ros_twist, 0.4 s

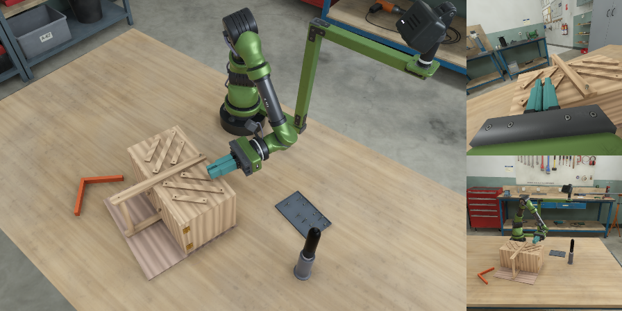R 368 186 962, 91 -41 -12, -41 -91 0, 6. Camera 813 622 1745, -50 -41 -76, -63 77 0

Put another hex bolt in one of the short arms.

twist: {linear: {x: -0.002, y: 0.002, z: -0.012}, angular: {x: 0.00, y: 0.00, z: 0.00}}
gripper: {position: 0.000}
